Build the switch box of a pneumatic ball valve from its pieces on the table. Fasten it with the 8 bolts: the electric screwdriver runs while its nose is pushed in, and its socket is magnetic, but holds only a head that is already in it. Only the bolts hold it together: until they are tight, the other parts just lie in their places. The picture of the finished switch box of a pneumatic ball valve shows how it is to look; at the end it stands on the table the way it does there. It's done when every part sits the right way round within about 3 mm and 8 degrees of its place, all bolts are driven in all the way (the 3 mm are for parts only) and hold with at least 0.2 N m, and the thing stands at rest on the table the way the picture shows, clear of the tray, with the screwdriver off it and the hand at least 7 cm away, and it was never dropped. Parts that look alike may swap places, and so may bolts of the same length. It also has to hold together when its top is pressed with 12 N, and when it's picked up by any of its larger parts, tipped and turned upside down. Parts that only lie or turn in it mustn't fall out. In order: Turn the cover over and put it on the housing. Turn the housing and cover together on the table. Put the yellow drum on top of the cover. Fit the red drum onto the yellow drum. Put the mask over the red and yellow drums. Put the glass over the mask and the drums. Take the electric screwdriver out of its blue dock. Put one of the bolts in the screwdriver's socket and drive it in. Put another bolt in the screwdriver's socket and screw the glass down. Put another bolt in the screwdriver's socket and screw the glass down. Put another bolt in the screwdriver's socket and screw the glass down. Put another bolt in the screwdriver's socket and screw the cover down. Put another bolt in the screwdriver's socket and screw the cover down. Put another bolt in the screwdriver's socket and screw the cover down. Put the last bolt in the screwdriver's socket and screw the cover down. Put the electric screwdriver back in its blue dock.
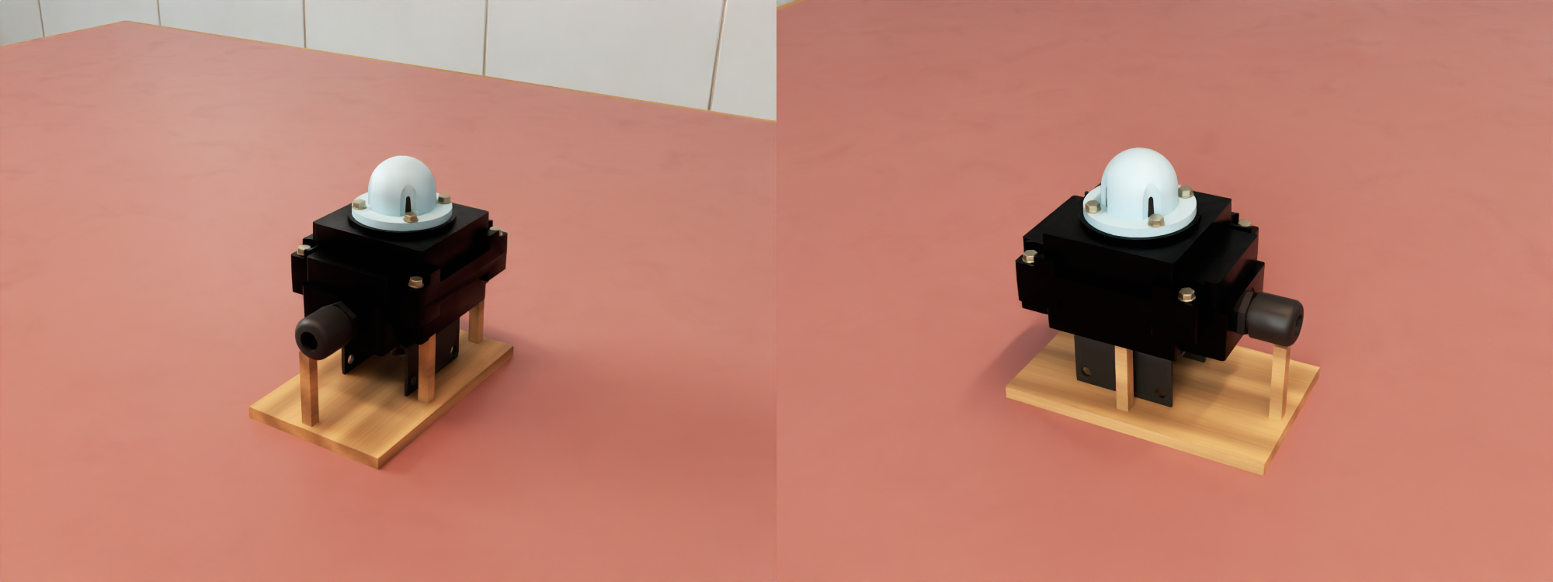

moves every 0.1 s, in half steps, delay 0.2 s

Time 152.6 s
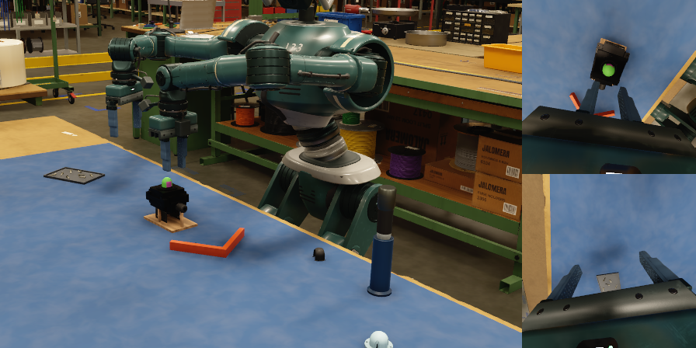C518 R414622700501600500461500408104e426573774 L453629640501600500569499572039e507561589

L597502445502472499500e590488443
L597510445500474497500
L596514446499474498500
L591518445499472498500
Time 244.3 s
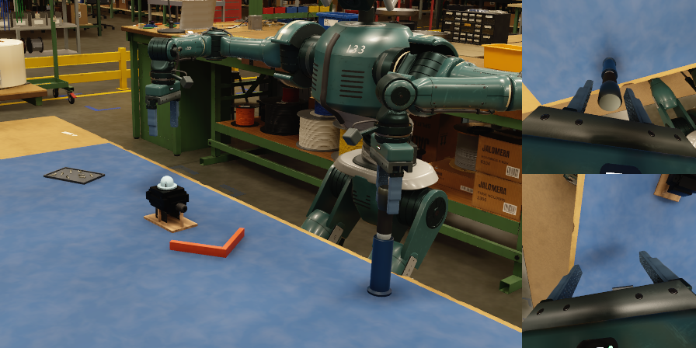C518 R439622703501600500461500408104e469572772 L563622553500600501486499599057e637566564

L501522502498500501500
L501508502
hold
hold
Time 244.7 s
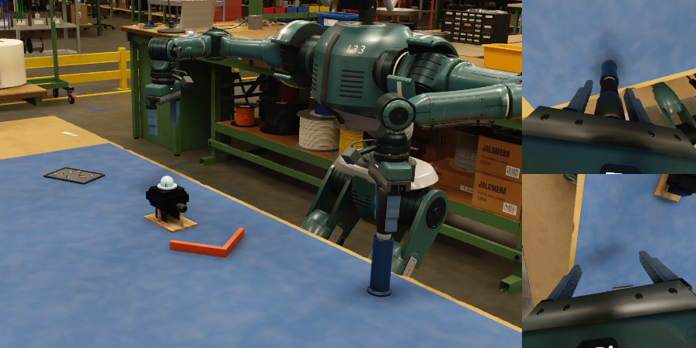C518 R439622703501600500461500408104e469572772 L563630553500600500486500599057e637567564

L500500500500500500460
L500500500500500500460
L500500500500500500460
L500500500500500500460
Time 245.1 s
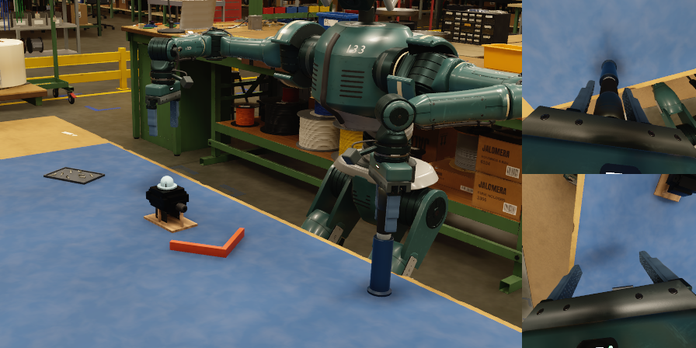C518 R439622703501600500461500408104e469572772 L563630553500600500486500599046e637567564

L500500500500500500466
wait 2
L500498500
hold
L500492500
L501482502
L500464500
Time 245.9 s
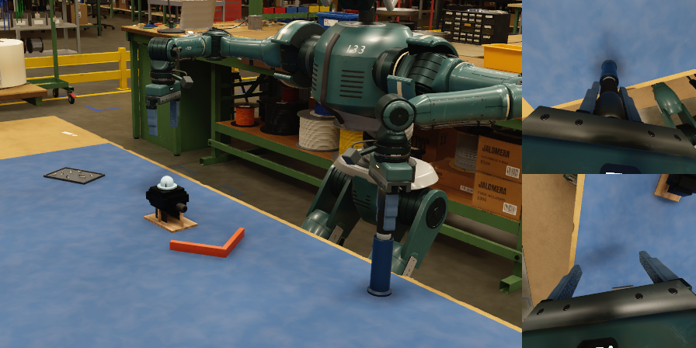C518 R439622703501600500461501408104e469572772 L563630553500600500486500599034e637567564

L499446498
L500426497
L503412500
L501406502
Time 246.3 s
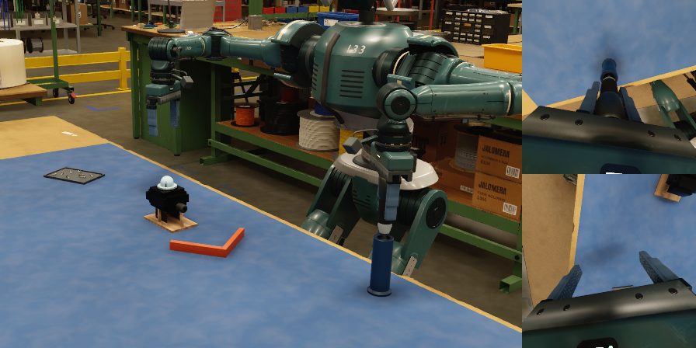C518 R439622703501600500461500408104e469572772 L563623553500600500486500599034e638567565

L500406503
L500410500
L500416497
L500436497
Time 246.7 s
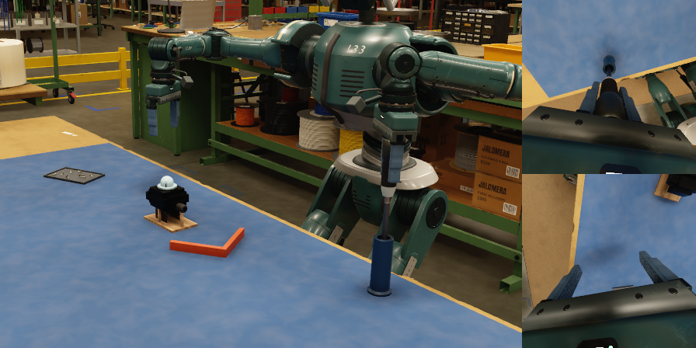C518 R439622703501600500461500408104e469572772 L563604553500600500486500599034e637564564

L498458501
L498480501
hold
hold
